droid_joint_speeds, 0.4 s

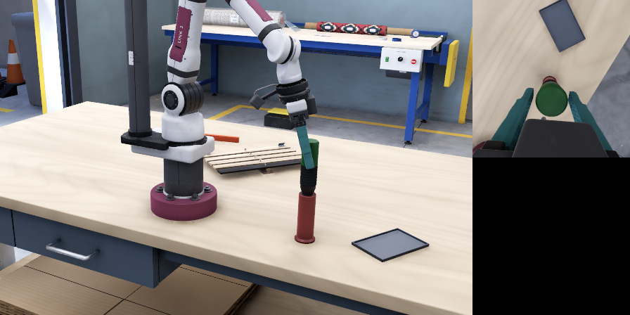R joints 101 4 126 2 46 -59, -26 -334 198, 11 -23 -97, -90 -44 0, 54. Camera -1171 -719 600, 85 42 -32, 44 -90 2

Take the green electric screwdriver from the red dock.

[-0.04, 0.19, 0.06, 0.15, -0.28, 0.02, 0.32]
